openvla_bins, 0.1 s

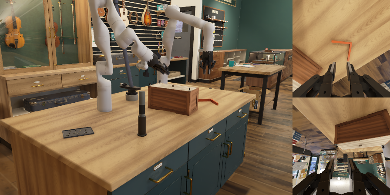R 103 -150 1322, 65 47 60, -58 -20 79, 36. L 452 -198 1719, 0 97 24, 97 -6 22, 28. Camera 464, 1 -97 -24

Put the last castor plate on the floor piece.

128 128 128 128 128 128 108 138 125 143 128 119 126 83
